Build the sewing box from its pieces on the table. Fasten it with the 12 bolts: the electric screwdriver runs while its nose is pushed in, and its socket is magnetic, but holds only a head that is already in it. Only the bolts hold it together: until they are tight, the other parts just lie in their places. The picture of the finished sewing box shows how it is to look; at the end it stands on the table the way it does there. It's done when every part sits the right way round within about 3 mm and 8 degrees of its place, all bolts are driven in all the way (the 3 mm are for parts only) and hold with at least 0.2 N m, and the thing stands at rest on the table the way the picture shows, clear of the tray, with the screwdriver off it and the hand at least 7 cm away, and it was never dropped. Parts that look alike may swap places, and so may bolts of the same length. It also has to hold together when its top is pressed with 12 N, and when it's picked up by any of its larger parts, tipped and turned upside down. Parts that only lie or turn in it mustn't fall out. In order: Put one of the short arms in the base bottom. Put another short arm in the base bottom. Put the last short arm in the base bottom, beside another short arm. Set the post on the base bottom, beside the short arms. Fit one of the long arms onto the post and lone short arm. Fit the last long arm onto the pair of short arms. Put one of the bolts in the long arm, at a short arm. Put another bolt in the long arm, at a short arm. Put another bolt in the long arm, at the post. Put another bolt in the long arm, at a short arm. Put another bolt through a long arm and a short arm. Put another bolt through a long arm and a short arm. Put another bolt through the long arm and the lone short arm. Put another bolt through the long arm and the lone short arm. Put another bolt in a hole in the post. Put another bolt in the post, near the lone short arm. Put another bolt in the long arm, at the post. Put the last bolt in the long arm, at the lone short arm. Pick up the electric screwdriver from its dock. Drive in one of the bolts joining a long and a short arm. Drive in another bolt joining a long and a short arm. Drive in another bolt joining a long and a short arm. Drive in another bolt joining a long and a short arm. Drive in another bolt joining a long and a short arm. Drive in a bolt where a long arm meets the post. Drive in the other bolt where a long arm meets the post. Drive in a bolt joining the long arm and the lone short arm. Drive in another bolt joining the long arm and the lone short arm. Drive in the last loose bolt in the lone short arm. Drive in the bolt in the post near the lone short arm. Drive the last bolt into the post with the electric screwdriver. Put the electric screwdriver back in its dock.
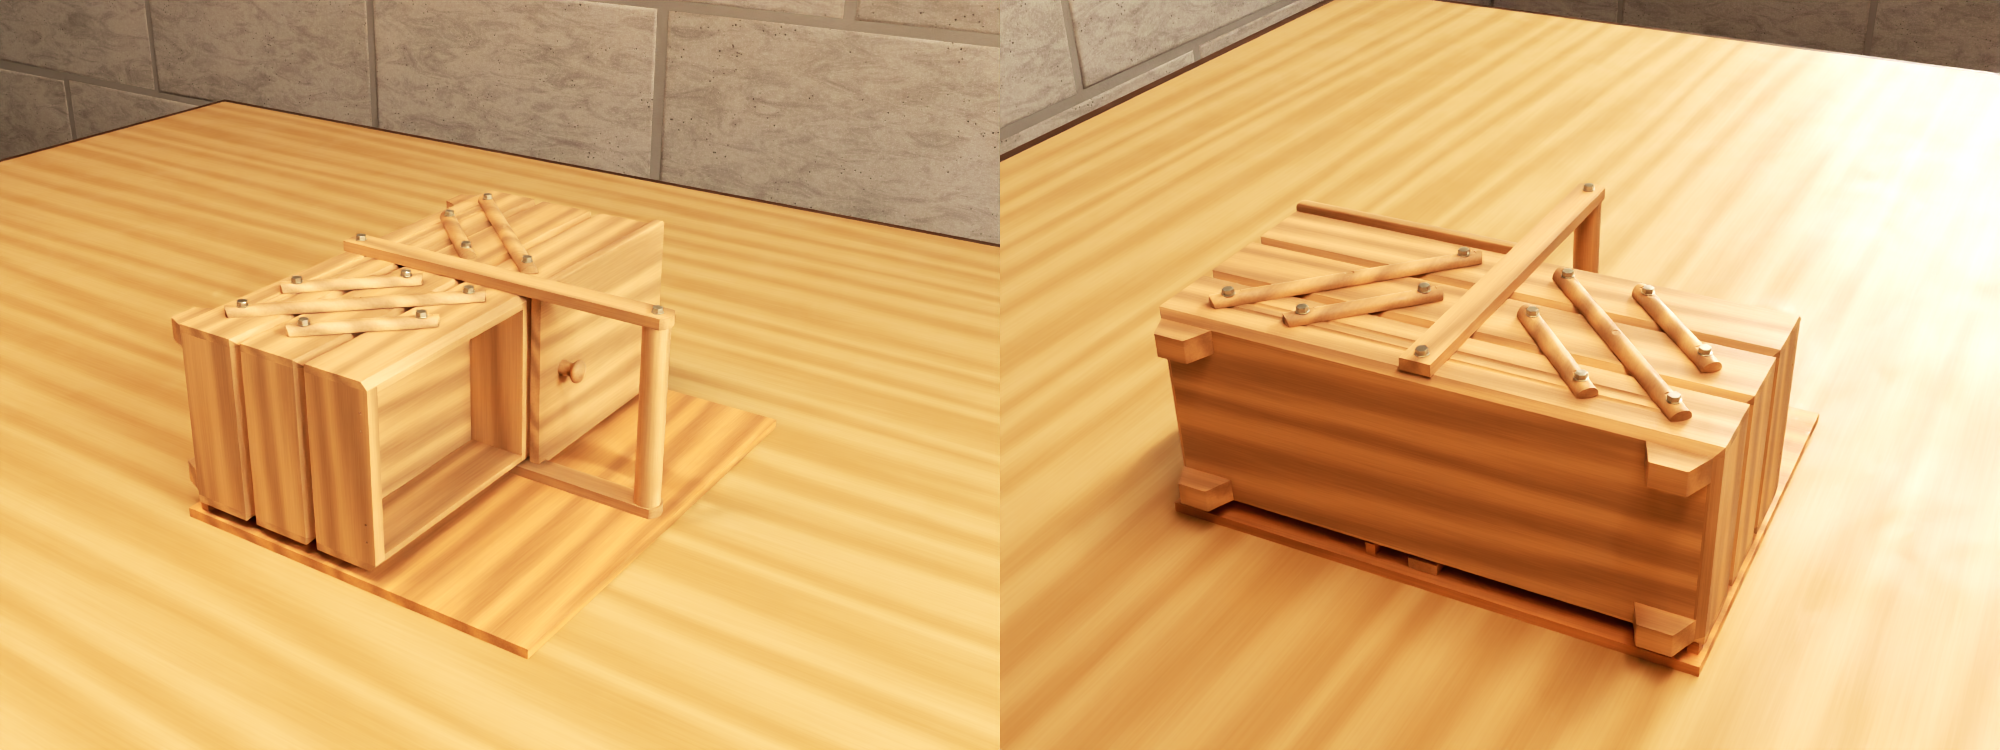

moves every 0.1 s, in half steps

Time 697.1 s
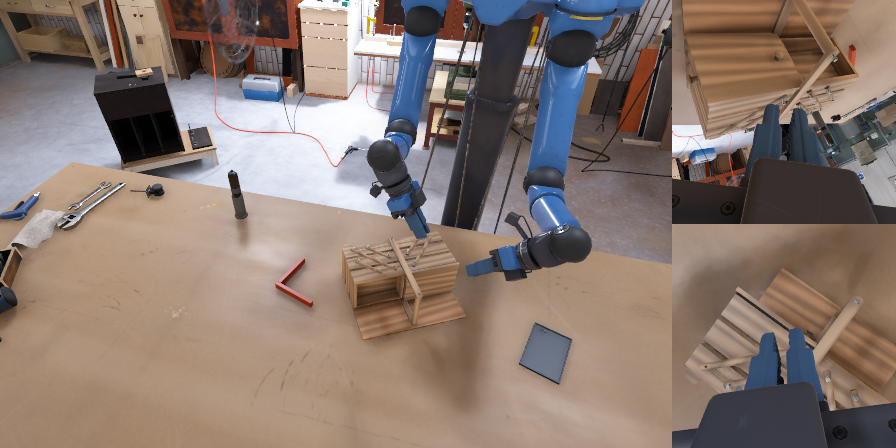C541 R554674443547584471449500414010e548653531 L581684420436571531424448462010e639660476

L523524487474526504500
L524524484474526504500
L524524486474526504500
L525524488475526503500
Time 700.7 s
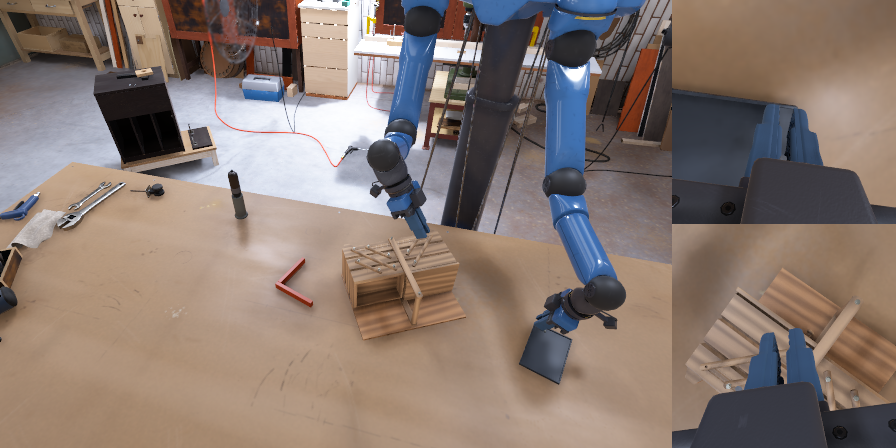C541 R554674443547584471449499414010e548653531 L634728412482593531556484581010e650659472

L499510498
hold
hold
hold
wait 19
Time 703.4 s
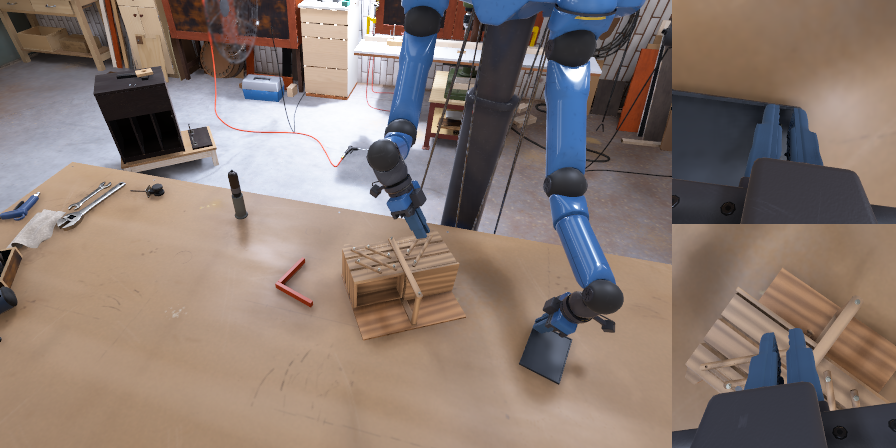C541 R554674443547584471449500414010e548653531 L634731412482593531556484581010e650658471

L500506500
L497502499
L497500497495500504500
L499502498487500510500
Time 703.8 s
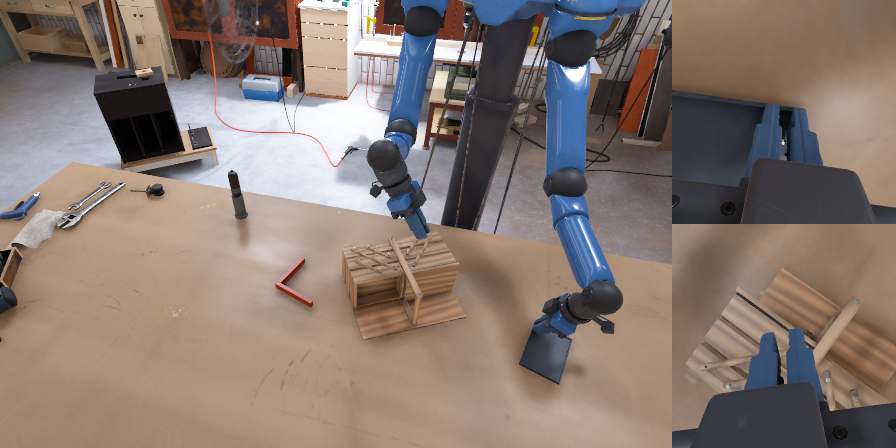C541 R554674443547584471449500414010e548653531 L634732411480594528557487581010e650658471

L500504500483500511500
L500502500483500511500
L500500500488500509500
hold
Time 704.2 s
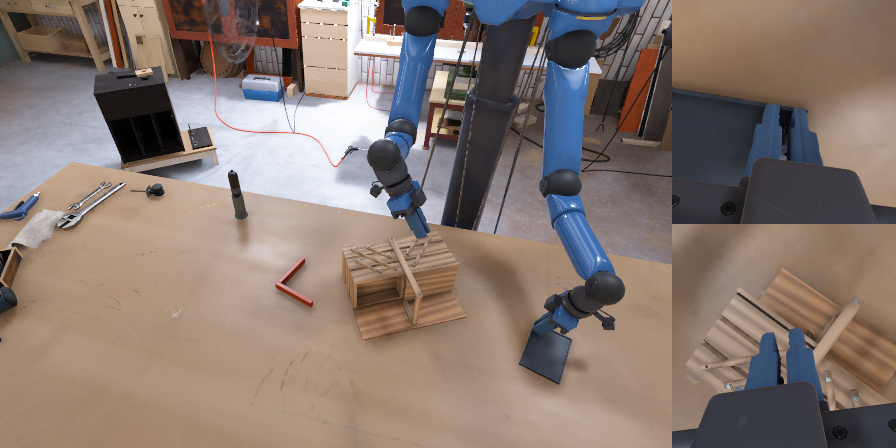C541 R554674443547584471449499414010e548653531 L634732412473595519557500582010e652664479

L499500498
L499500498500500500490
hold
hold
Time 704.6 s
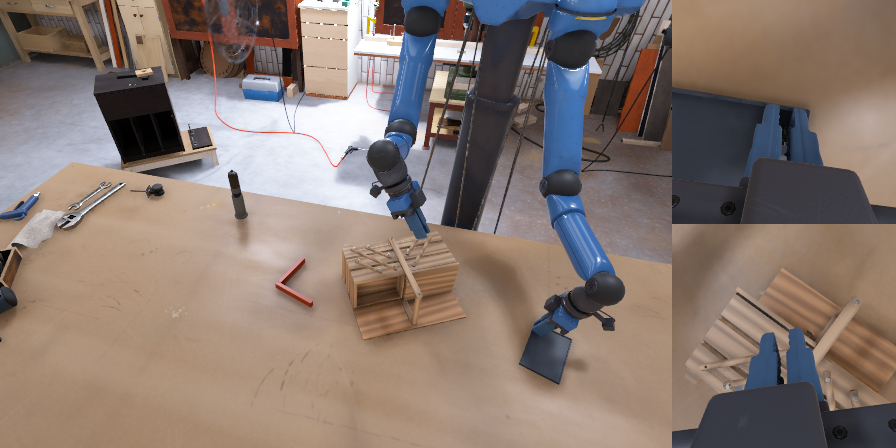C541 R554674443547584471449500414010e548653531 L634732411473595519557500582010e652664478

hold
hold
hold
hold
hold
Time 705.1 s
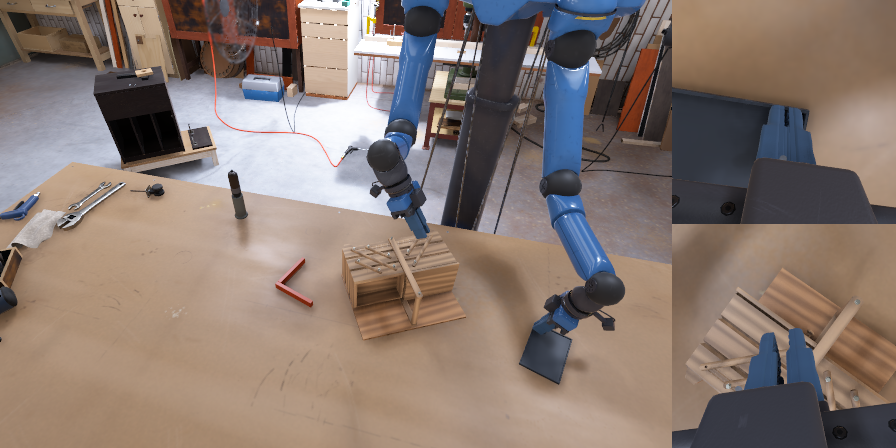C541 R554674443547584471449500414010e548653531 L634732411473595519557500582002e652664479

hold
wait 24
R499500503498502501500 L500490500
R495502504495506504500 L500474500
R490502508488512509500 L496462501502496499500
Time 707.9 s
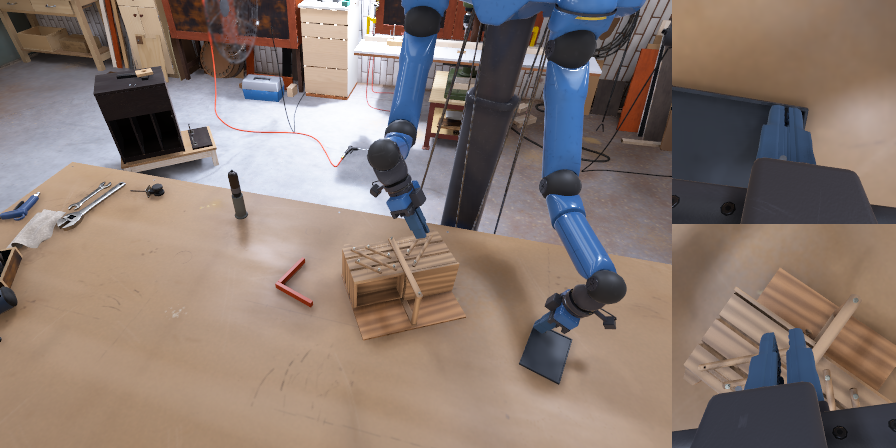C541 R554675443545584469447497415010e548654532 L634730411473595519557500582002e652664479

R487502512484516513500 L487458505506490500500
R484504513481520516500 L475462512511484500500
R481504512479524517500 L464470517515476500500
R481504512479524517500 L458476519519470499500
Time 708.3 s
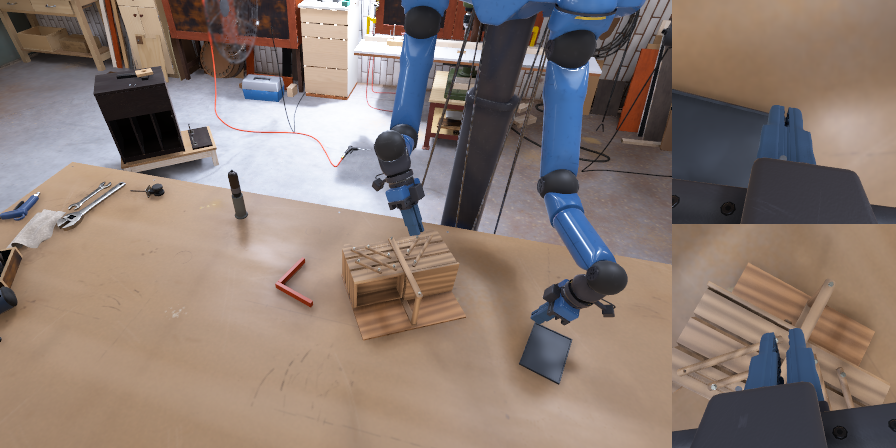C541 R550675445529582451436479426010e552663542 L629722413471593522546494589002e651665479

R481504512481524516500 L458476519519470499500
R480508510482522514500 L457476517519470499500
R483516505484516513500 L455474518519468499500
R485524500488510509500 L455474516519470499500
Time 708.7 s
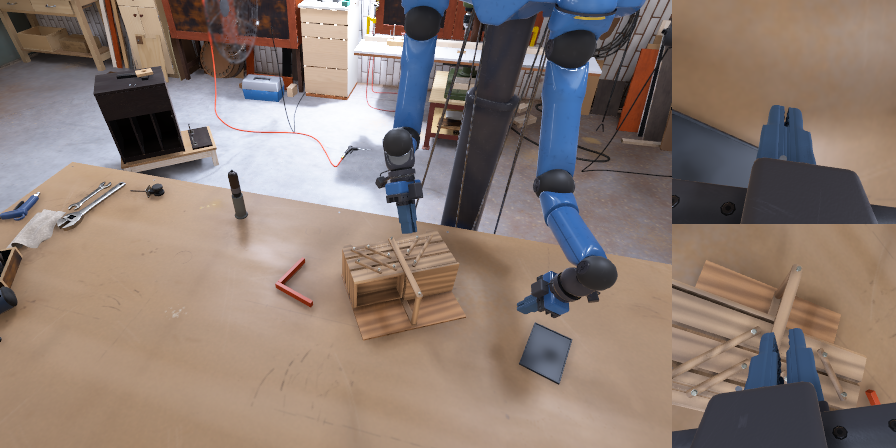C541 R546677447512577437429462441010e556670552 L619716417465590527523480595002e648665480

R488528496495506504500 L454474514519470499500
R490524496 L455474512519468499500
L457476515519470499500
L457476517519470499500
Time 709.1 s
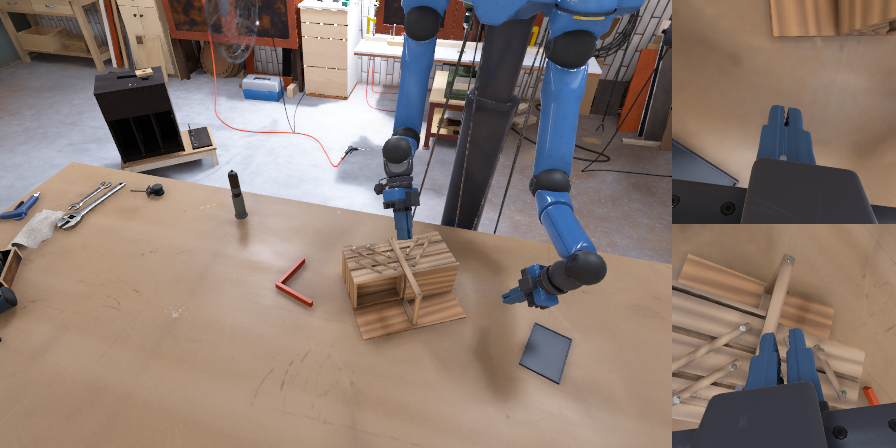C541 R544682447509576435428460443010e557671554 L609711420459586531500466594002e646665480

L457476517517470500500
L455478518517470500500
L457476515519468499500
L456476513520470496500
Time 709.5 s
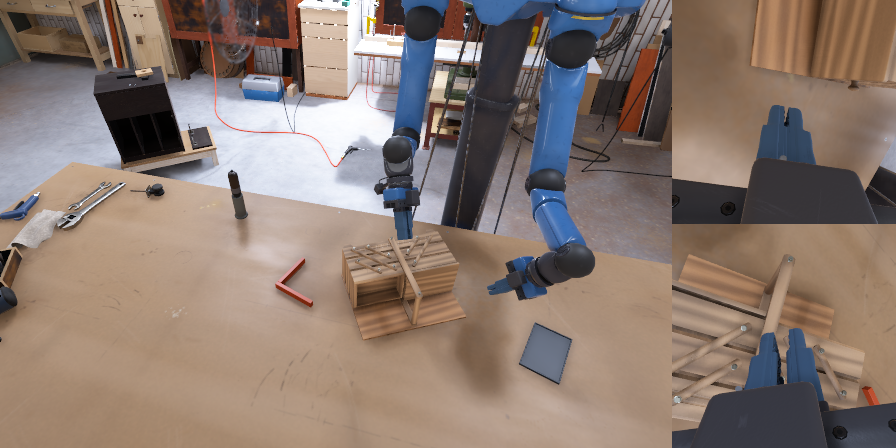C541 R544682447509576435428460444010e557671554 L599706424452582532478454586002e644666482

L457478515520470496500
L457478515520470496500
L457480517522472496500
L457482517522474496500
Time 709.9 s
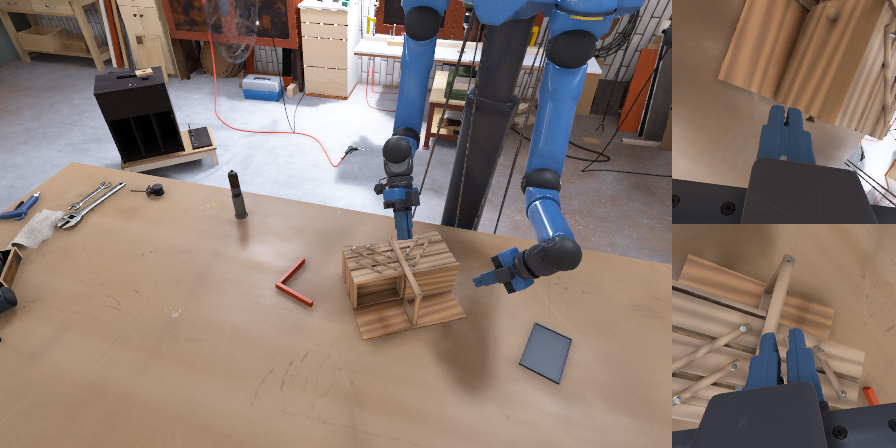C541 R544682447509576435428460444010e557671554 L589701427447578533459442570002e641666483

L457484517524474495500
L459486516525476492500
L459488516525478492500
L459488516527478491500
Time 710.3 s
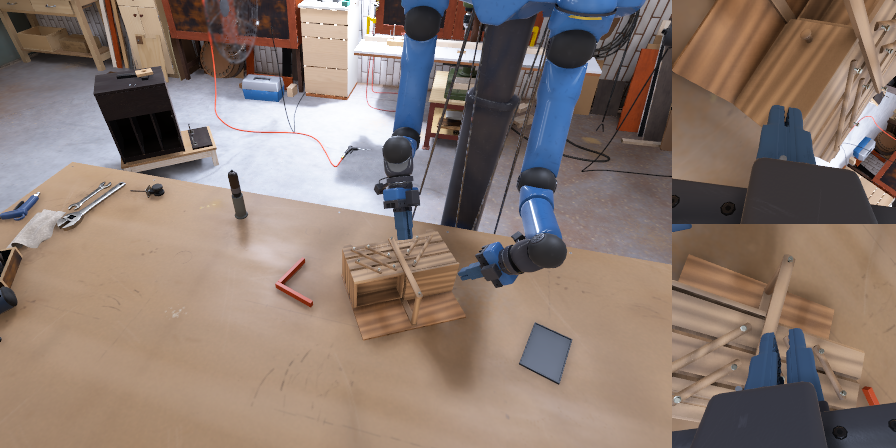C541 R544682447509576435428460444010e557671554 L580698431445574537444433549002e638665483

L460488518527478491500
L462490518527478491500
L461492516527480491500
L460492514529480491500
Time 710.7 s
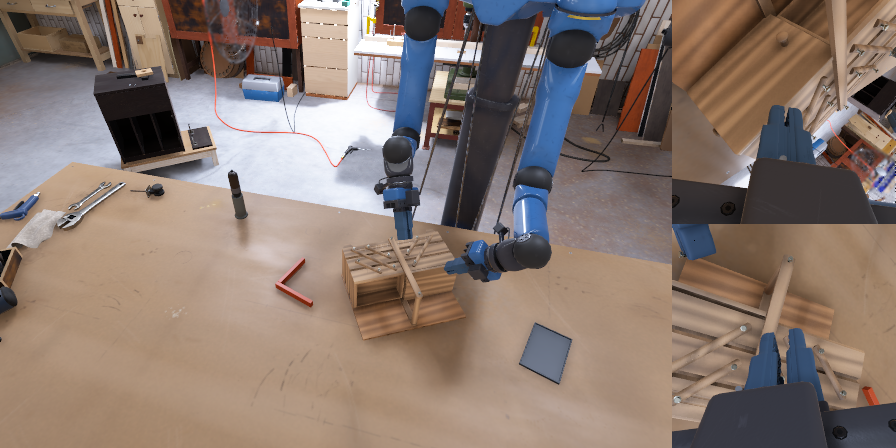C541 R544682447509576435428460444010e557671554 L571696434443569543433430524002e634663482

L460492514529480491500
L461494516529480491500
L460492514527480491500
L460490514527480491500
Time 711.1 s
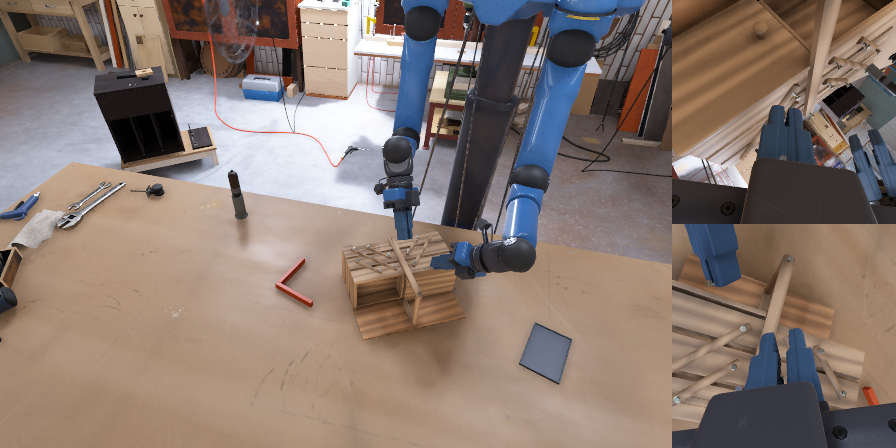C541 R544682447509576435428460443010e557671554 L562694437440563549427432498002e630661480

L461492516529480491500
L461492516529480491500
L457492515527480491500
L459492516527480491500
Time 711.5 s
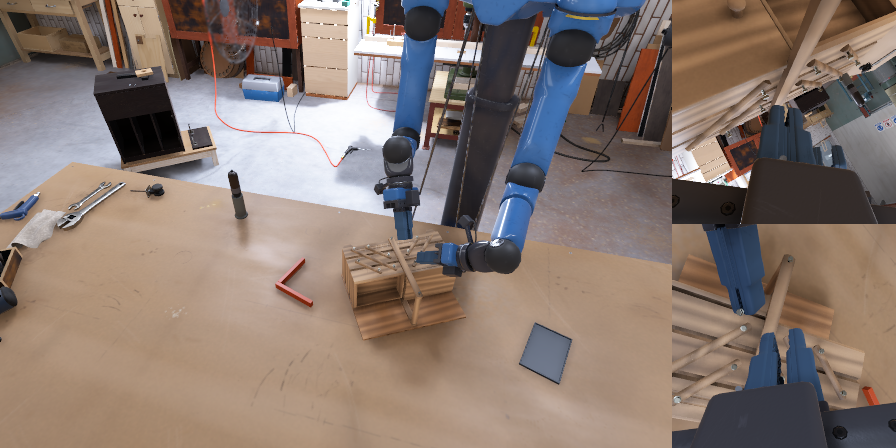C541 R544682447509576435428460443010e557671554 L552693440436556553424441472002e627660480

L461490516529480491500
L463490515527480491500
L464492512525482492500
L470494512521484494500
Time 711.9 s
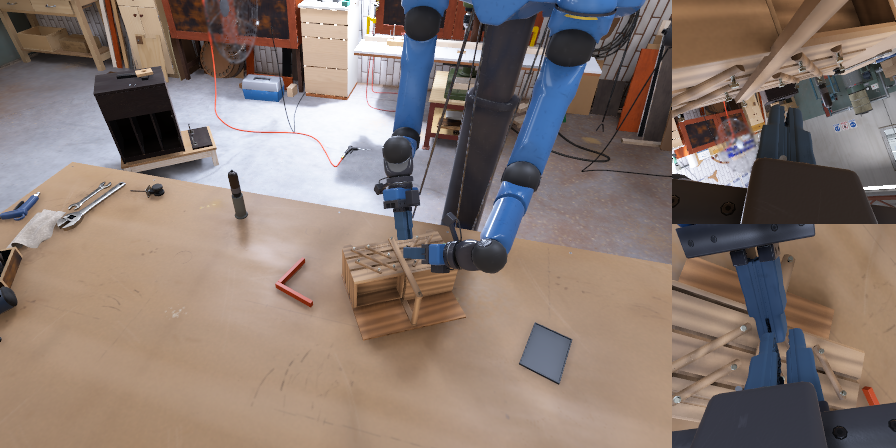C541 R544682447509576435428460444010e557671554 L544691444432550554427454450002e624659480

L479494506515488494500
L487496505509494496500
L494498502
hold
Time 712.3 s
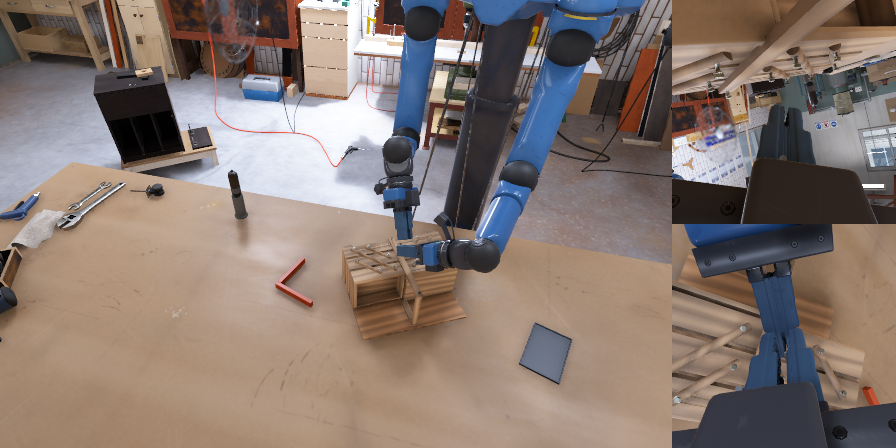C541 R544682447509576435428460443010e557671554 L540690445430547554429460443002e623659481

hold
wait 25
R500502500
R499512496
R496518495
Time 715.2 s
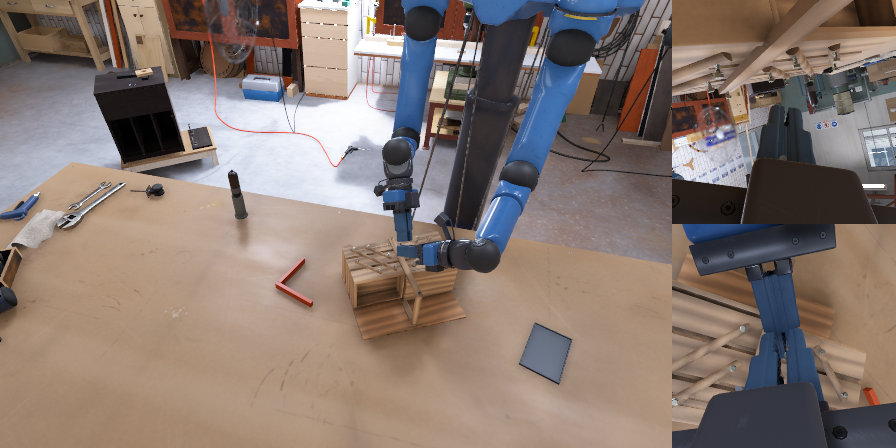C541 R544684446509576435428460443010e557671555 L541690445430547554429460443002e623659481

R497516497
R497510499
R499504498
hold
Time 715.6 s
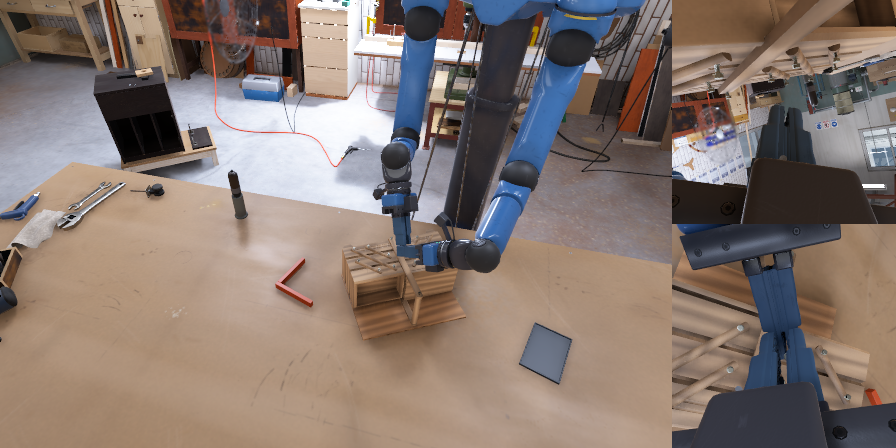C541 R543686445509576435428460444010e556671555 L541690445430547554429460443002e623659481

hold
R500500500500500500490
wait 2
R501498502
hold
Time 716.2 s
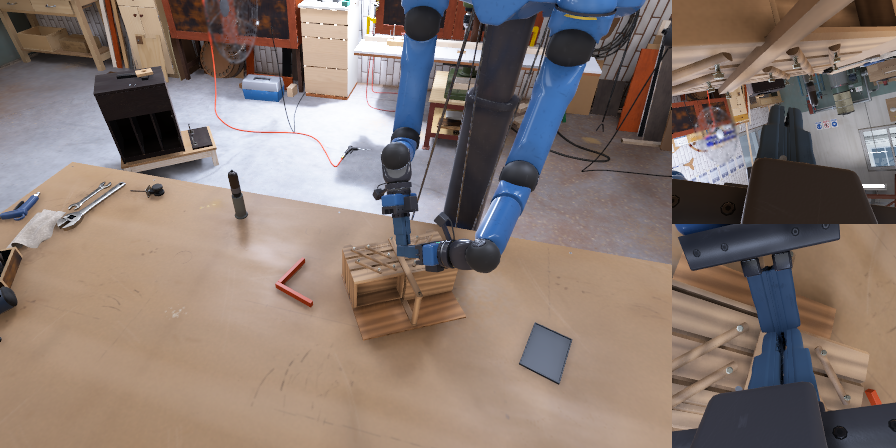C541 R543686445509576435428460444006e556671555 L541690445430547554428460443002e623659481

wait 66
L500500500500500500515
L500500500500500500508
hold
hold
hold
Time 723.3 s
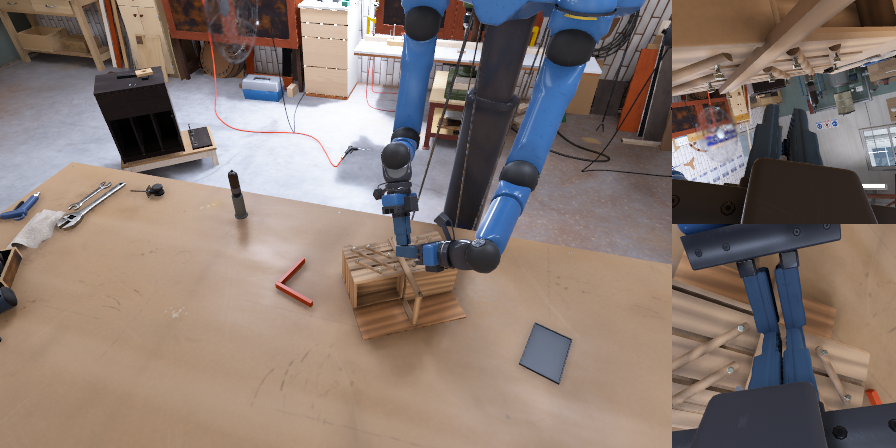C541 R543686446509576435428460443006e557671555 L541690445430547554428460443010e623659480

L500498500
R501498502 L503498497
R507490506 L514494486
R517486515503498497500 L523492478
R533496530509496490500 L527488476
